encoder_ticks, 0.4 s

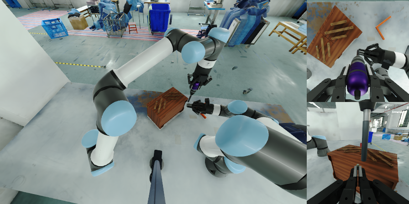R joints -30 -17 139 58 22 23, 387 -196 231, 17 97 -15, 98 -18 0, 2. L joints 49 29 44 72 90 49, 403 -177 413, -1 1 -100, 0 -100 -1, 36. Camera -87 11 856, 60 9 -80, 15 -99 0
1705,1860,3635,2706,2299,2312,2,2605,2375,2544,2864,3072,2604,36

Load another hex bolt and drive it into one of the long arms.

1705,1860,3635,2705,2299,2312,1,2608,2359,2575,2878,3072,2564,26
